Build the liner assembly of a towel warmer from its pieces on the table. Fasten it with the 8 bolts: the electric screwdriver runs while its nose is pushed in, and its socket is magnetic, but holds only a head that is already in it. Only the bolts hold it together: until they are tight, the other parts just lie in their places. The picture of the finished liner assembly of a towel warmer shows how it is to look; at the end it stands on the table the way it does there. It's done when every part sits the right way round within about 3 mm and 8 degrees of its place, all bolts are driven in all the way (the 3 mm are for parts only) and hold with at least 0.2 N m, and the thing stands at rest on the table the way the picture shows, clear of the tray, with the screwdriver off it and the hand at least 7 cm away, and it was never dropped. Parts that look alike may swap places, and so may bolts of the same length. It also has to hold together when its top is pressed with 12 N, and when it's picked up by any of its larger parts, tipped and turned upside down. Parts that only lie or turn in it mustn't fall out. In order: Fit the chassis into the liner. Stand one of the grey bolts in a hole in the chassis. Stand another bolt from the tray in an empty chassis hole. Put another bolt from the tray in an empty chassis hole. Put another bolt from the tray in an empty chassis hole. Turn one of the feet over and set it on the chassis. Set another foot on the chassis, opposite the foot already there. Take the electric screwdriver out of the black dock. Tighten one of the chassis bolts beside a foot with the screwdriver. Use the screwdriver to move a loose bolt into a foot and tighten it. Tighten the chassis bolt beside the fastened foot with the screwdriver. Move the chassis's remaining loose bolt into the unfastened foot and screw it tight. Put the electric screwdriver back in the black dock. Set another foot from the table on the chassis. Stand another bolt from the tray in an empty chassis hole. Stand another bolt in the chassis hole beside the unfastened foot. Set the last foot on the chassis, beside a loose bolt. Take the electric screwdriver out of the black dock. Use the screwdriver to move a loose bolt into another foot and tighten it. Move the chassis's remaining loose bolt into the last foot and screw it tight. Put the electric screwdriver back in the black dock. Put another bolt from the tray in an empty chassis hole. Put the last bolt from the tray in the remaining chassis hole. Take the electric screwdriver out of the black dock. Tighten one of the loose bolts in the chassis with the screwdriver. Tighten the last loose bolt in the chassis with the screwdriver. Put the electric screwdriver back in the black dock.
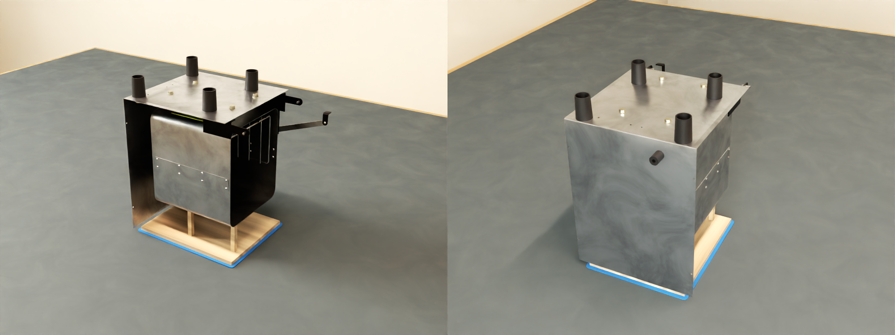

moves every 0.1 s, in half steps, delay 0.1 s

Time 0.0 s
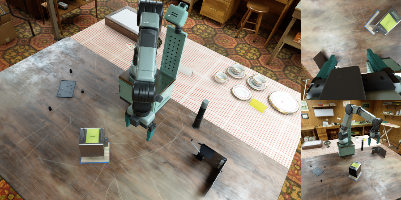C549 R511710389500600500420500559094e513624466

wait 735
R500500500500500500460
R508504501498500500460
R522510501496500503460
R541518502495500505460
R555524504491500507460
R569530504489500510472
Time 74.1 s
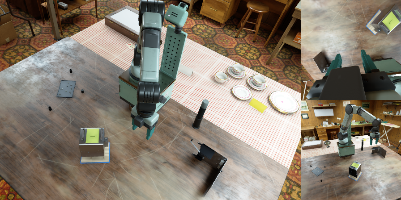C549 R516712389498600497420500559052e515624467

R581534504487500510500
R589536503485500510500
R589534503485500510500
R587534503487500510500
R590536505487500510500
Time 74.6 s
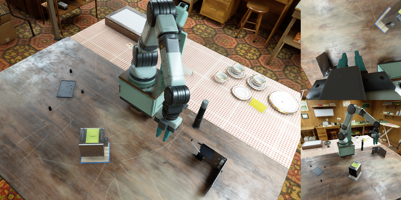C549 R538721390489598485420500560024e525624468

R590538505485500510500
R590538505485500510500
R585538503485500510500
R587536503485500510500
R588536505485500510500
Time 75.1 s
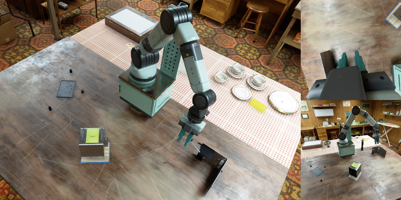C549 R562732392479594473420500560024e541629466

R587536503485500510500
R589536503487500510500
R587536503487500510500
R588538505485500510500e573552499
R590540505485500510500
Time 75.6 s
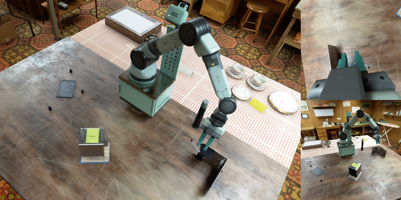C549 R589743394469586460420500560024e566643465

R587538503485500510500
R592536504485498510500
R585534503485500510500
R581534504487500510500
R573530503489500508500
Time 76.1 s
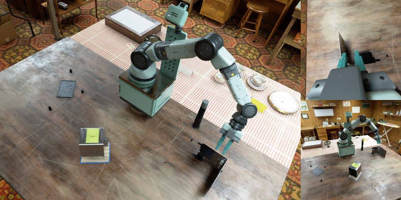C549 R611752395462578450420500560024e582658467

R563526501489500506500
R540526496493498505500
R516528487497498505500
R504522485
R497514490498500500500
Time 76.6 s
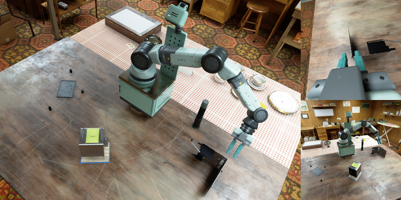C549 R624759394458571444420500560024e592675468

hold
hold
R500500500
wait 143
R500502498
R493510493
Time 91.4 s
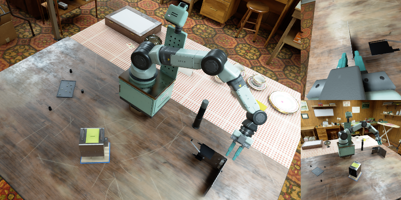C549 R624761393458571443420500560024e592677467

R484520486
R476530477500498500500
R475534471
R475536469
R477538471
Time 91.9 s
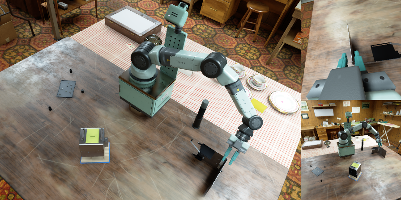C549 R620767389458571443419500559024e592680464

R478536473
R482530476
R487520484
R495510491
hold
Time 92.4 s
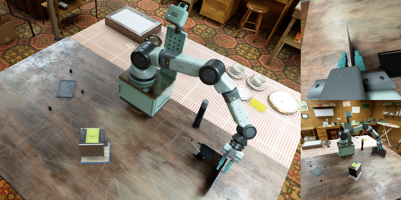C549 R615776382458571443420500559024e591686460

hold
R500500500500500500476
hold
hold
hold
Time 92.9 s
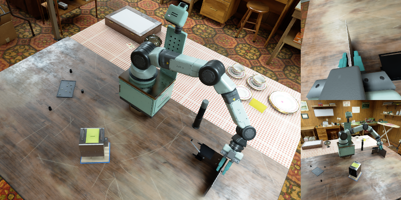C549 R614776381458571443419500559013e591686459

hold
hold
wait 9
R500498500
R500490500
R500476502
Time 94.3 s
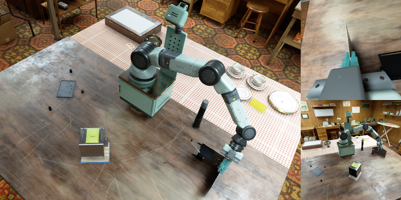C549 R614776381458571443419500559005e591686459

R502458502
R502444500
R500446500
R500456500
R500470500
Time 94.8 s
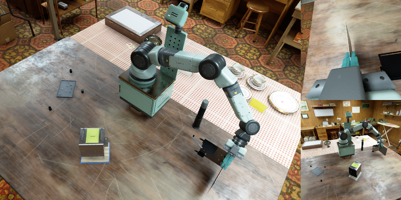C549 R614764381458571443419500559005e589678461

R500484500
R500492500
hold
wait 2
R500498500502500500500
hold
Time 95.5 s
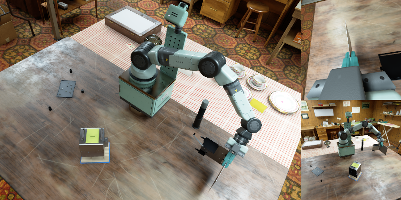C549 R614761381458571443419500559005e588676461

hold
hold
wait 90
R488498504506500501500
R473498506510498500500
R449498510518496499500
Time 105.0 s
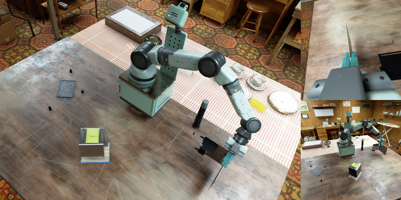C549 R613761382458572445419499559005e588675461

R432496516528494500500
R414494519534494499500
R402492523538492496500
R396492524540490496500
R401492525540490496500
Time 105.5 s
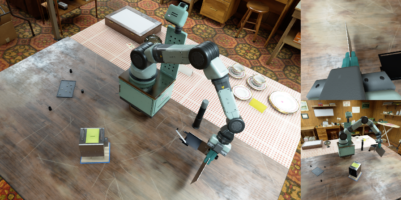C549 R588760387464587467415483549005e569656453

R396492524540490496500
R399492525542490494500
R401494525539490492500e402474464
R400494523539490492500
R398492523539490492500
